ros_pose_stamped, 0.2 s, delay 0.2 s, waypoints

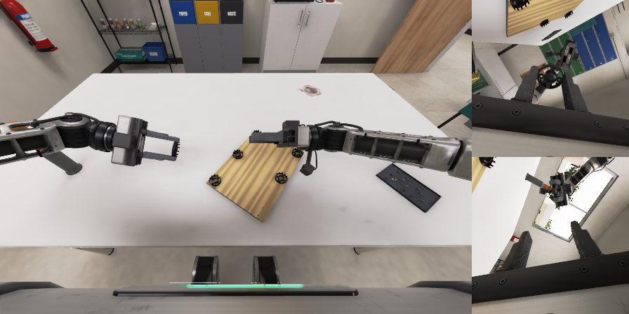R 411 -51 165, 0 100 0, -64 0 77, 61. L 377 159 163, -1 -96 -27, 75 -19 63, 37. Base. Head 0 52. Camera 115 0 464, 62 0 -79, 0 -100 0
right_pose: {position: {x: 0.4112, y: -0.0506, z: 0.1653}, orientation: {x: -0.241, y: 0.665, z: 0.664, w: 0.242}}
right_gripper: {position: 0.0614}
left_pose: {position: {x: 0.3768, y: 0.1588, z: 0.1634}, orientation: {x: 0.727, y: 0.329, z: -0.253, w: 0.547}}
left_gripper: {position: 0.0373}
base: {forward: 0.0000, left: 0.0000, turn_left: 0.000}
head: {pan: -0.002, tilt: 0.907}

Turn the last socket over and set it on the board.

right_pose: {position: {x: 0.4112, y: -0.0511, z: 0.1646}, orientation: {x: -0.243, y: 0.666, z: 0.662, w: 0.244}}
left_pose: {position: {x: 0.3987, y: 0.0652, z: 0.1650}, orientation: {x: 0.675, y: 0.310, z: -0.281, w: 0.608}}
left_gripper: {position: 0.0271}
base: {forward: -0.0003, left: 0.0000, turn_left: 0.000}
head: {pan: 0.000, tilt: 0.906}
